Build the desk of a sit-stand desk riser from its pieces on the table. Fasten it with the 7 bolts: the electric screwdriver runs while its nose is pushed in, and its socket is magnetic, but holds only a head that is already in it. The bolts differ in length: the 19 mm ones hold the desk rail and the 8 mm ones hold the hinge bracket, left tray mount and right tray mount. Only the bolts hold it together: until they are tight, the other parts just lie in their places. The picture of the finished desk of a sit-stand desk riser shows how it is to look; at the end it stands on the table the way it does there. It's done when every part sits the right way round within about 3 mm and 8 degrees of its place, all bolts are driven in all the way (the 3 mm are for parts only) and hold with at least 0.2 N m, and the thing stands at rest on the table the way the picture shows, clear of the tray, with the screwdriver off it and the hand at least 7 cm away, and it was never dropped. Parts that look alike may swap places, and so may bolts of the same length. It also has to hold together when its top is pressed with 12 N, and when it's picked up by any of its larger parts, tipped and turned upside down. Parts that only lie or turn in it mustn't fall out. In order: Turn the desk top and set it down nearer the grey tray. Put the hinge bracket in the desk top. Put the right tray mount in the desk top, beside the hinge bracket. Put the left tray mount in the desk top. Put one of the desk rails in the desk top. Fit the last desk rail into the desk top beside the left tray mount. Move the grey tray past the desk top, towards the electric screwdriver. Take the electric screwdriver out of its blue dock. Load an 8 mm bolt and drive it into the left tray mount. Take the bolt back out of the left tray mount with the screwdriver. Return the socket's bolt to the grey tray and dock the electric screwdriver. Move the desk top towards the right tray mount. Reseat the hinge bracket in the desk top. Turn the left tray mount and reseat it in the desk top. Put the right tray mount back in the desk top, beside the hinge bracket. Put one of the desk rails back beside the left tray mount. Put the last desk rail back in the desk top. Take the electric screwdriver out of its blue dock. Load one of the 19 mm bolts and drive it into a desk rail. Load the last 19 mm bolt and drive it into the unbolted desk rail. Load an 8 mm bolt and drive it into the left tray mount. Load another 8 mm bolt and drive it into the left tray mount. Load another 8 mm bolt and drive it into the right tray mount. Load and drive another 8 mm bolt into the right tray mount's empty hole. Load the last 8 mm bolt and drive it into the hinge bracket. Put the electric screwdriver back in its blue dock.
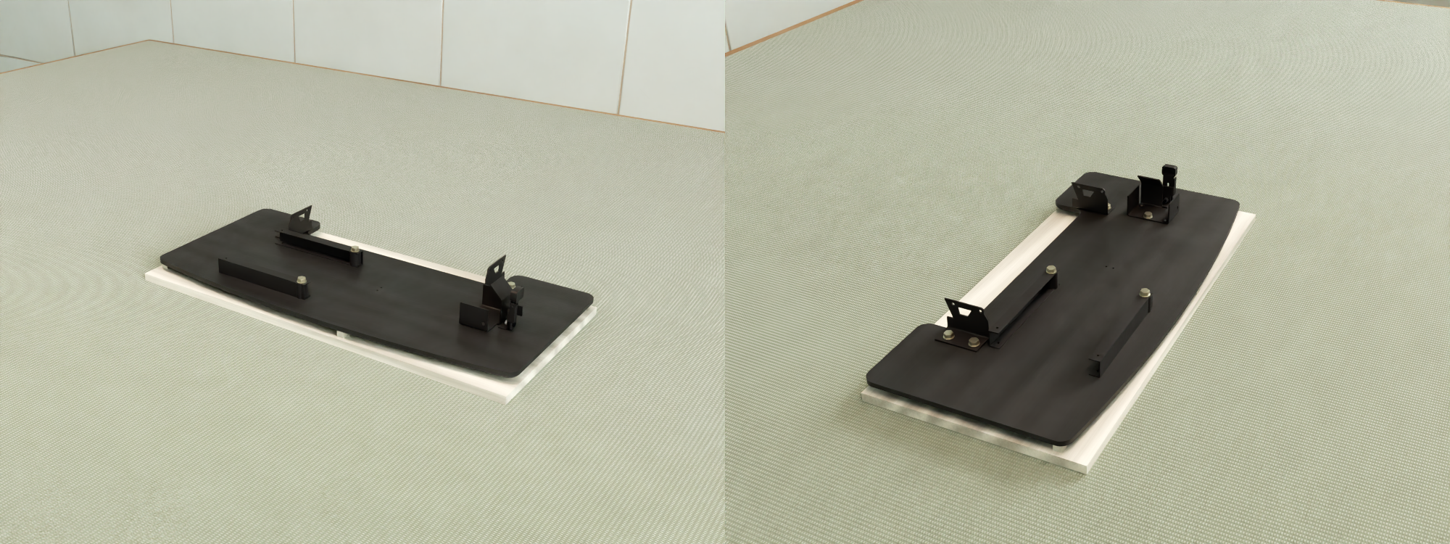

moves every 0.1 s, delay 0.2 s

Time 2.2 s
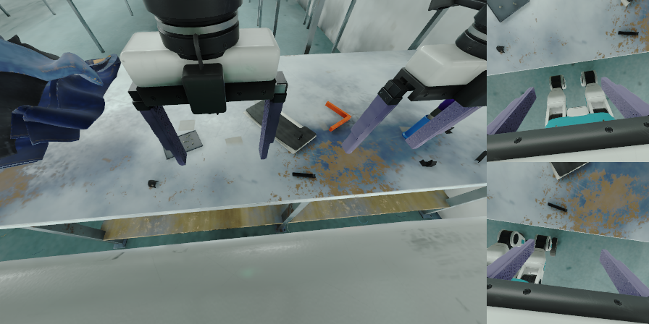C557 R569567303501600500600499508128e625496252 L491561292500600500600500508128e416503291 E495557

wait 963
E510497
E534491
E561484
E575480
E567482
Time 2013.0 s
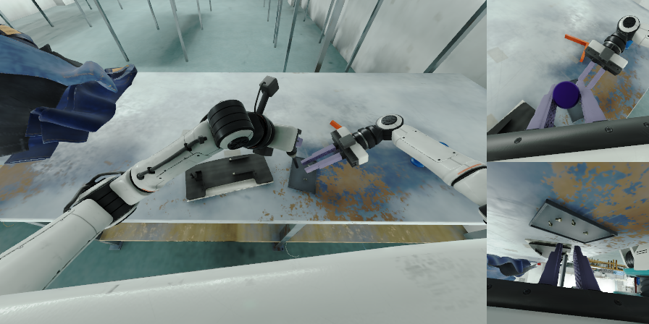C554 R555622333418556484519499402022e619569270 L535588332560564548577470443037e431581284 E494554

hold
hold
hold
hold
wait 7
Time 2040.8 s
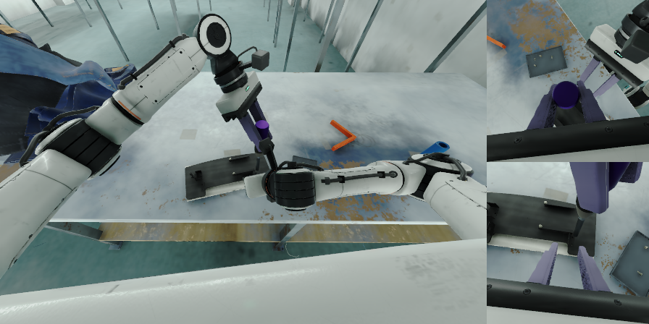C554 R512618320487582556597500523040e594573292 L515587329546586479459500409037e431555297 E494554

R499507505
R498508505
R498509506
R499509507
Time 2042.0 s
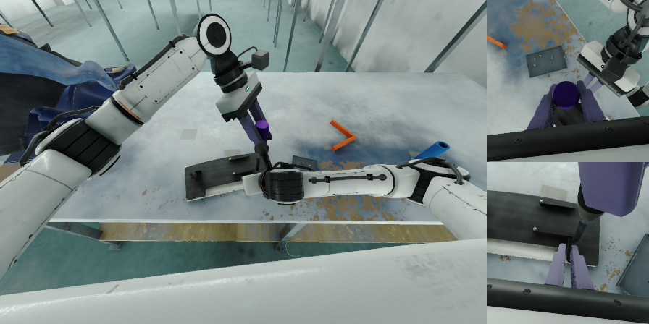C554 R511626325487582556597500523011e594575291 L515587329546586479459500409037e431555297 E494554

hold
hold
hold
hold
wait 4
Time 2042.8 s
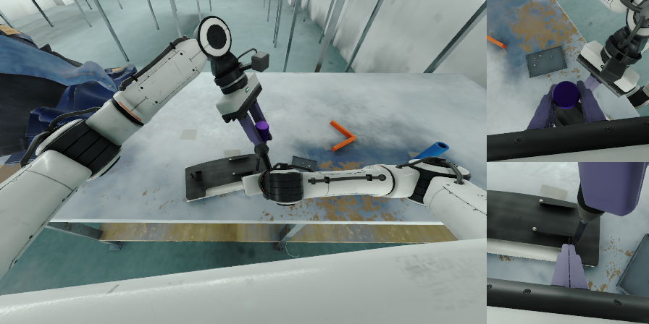C554 R511627325487582556597500523000e595575291 L515588329546586479459500409037e431555297 E494554

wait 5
R500499500
hold
hold
hold
R499500501
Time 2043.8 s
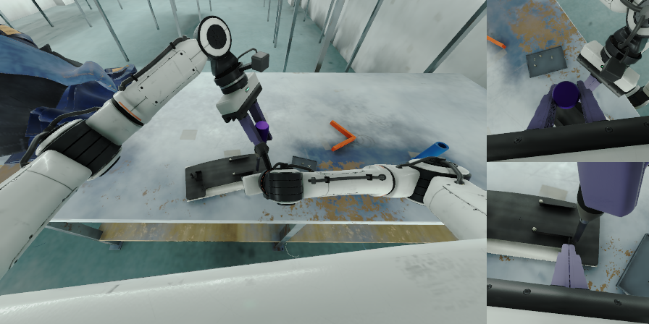C554 R511626325487582556597500523000e595575291 L515588329546586479459500409037e431555297 E494554

hold
hold
hold
hold
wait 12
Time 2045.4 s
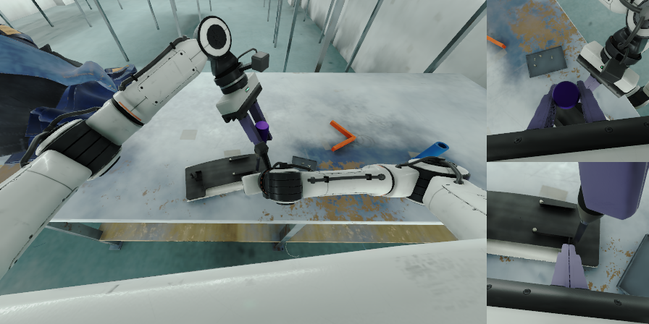C554 R510626326487582556597500523000e594575291 L515588329546586479459500409037e431555297 E494554

hold
hold
hold
hold
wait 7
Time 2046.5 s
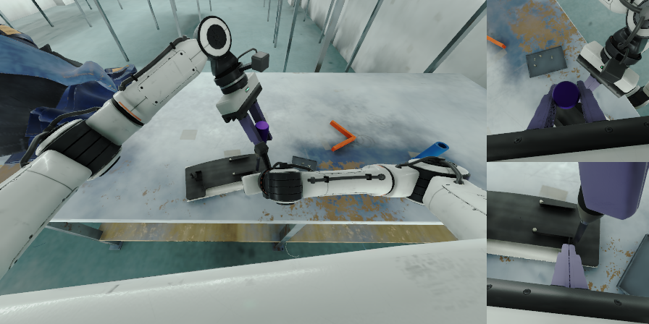C554 R510626326487582556597500523000e594575291 L515588329546586479459500409037e431555297 E494554

hold
hold
hold
hold
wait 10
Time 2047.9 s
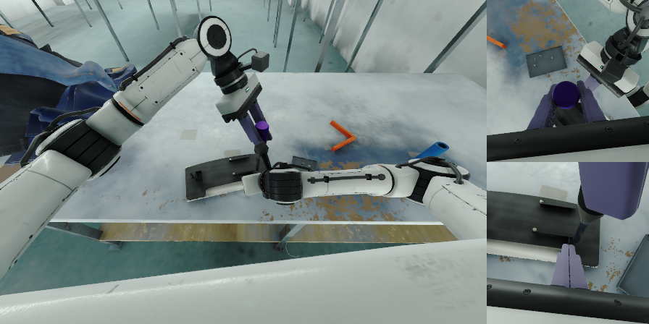C554 R510626326487582556597500523000e594575291 L515588329546586479459500409037e431555297 E494554

hold
hold
hold
hold
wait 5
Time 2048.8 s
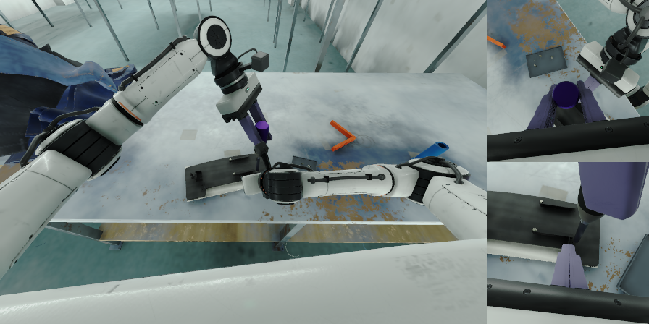C554 R510626326487582556597500523000e594575291 L515588329546586479459500409037e431555297 E494554

hold
hold
hold
hold
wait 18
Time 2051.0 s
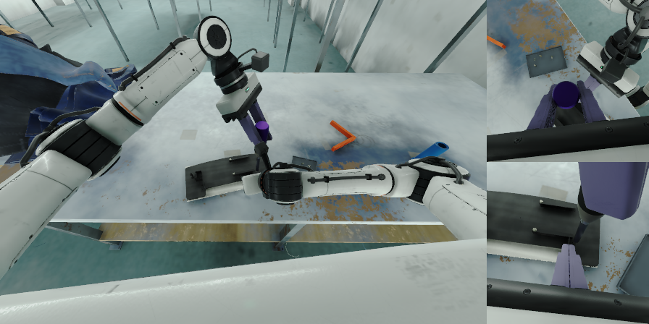C554 R510626326487582556597500523000e594575291 L515588329546586479459500409037e431555297 E494554

hold
hold
hold
hold
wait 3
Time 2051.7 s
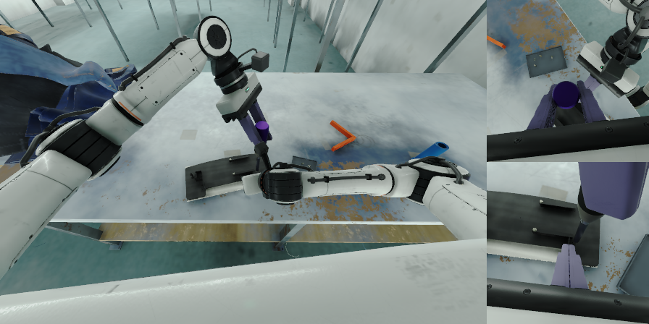C554 R510626326487582556597500523000e594575291 L515588329546586479459500409037e431555297 E494554

hold
hold
hold
hold
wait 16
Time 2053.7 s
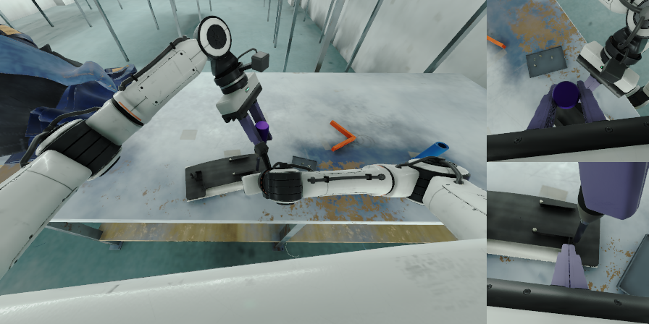C554 R510626326487582556597500523000e594575291 L515588329546586479459500409037e431555297 E494554

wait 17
R499499500
hold
R500500499
hold
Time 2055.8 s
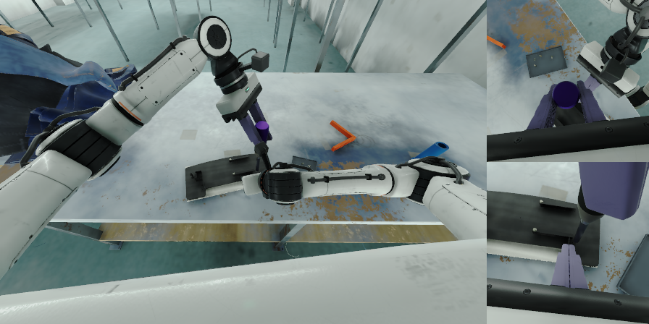C554 R510626326487582556597500523000e594575291 L515588329546586479459500409037e431555297 E494554

hold
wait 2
R500501500
hold
hold
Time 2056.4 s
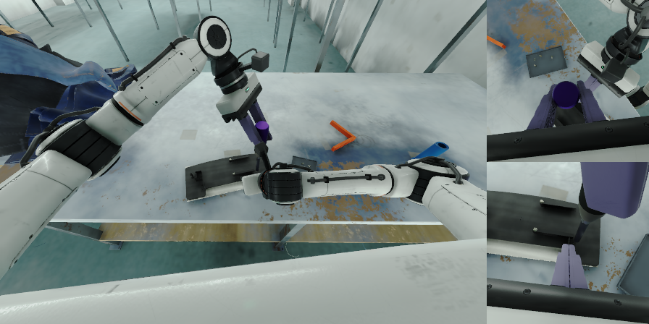C554 R510626325487582556597500523000e594575291 L515588329546586479459500409037e431555297 E494554

hold
hold
hold
hold
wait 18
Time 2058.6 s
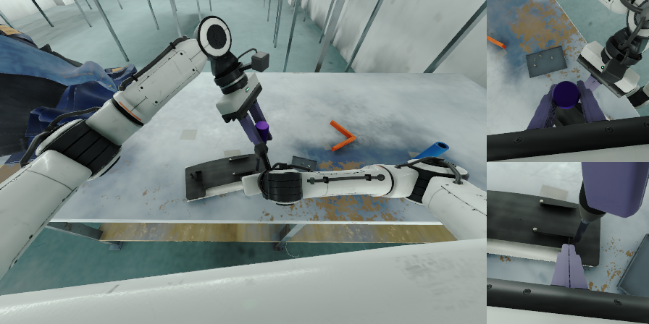C554 R510627325487582556597500523000e594575291 L515588329546586479459500409037e431555297 E494554

hold
hold
hold
hold
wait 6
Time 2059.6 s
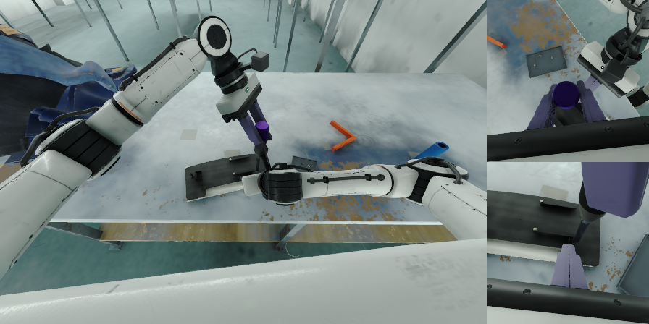C554 R510627325487582556597500523000e594575291 L515588329546586479459500409037e431555297 E494554

hold
hold
hold
hold
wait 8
